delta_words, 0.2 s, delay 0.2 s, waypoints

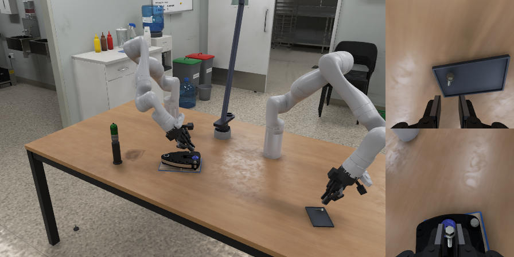R -12 719 1373, 62 78 13, -18 30 -94, 13. L 529 769 1035, -41 91 11, -24 0 -97, 22. Camera 844, 0 42 91, 100 0 0

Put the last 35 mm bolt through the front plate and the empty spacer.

R right 12 down 13 away 59 tipaway 2 cw 1 tipright 24 close 3 L right 0 tipaway 0
